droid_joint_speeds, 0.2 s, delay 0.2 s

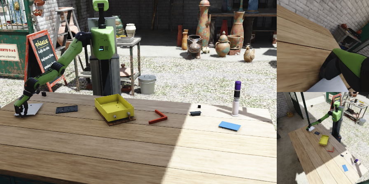R joints 47 33 40 -62 39, 620 -567 778, 1 0 -100, 52 -85 0, 0, tips 15 38 125, 16 56 126, 6 43 74, -10 40 66. Torso joints 618. Base. Camera 2413 -6 1590, -92 11 -37, 13 99 -3

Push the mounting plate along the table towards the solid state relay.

[-0.03, 0.01, 0.04, -0.03, 0.03, 1.00, 0.000, 0.000, 0.000, -0.005, 0.000, 0.004, 0.000, 0.000, 0.000, 0.000, 0.000, 0.000, 0.000, 0.000, 0.000, 0.00]
